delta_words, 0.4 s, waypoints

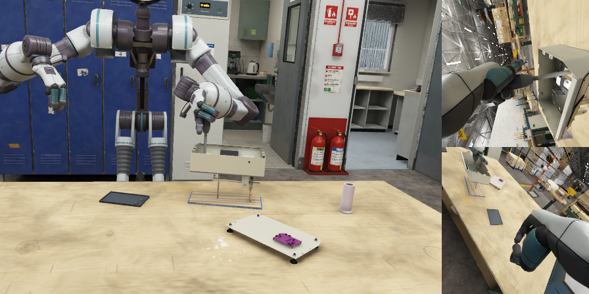R -588 257 1438, 0 100 1, 65 0 -76, 0, tips 24 46 133, 27 70 135, 9 55 93. L 27 246 1383, 87 38 -31, 27 14 95, 0, tips 85 -118 98, 31 -42 86, 7 -46 75. Base. Camera 532, 2 24 97, 100 -6 0

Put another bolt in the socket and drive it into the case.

R right 0t500501500i500499500m500500499 L down 3 tipaway 0t498500501i500500495m500496495 B500500500
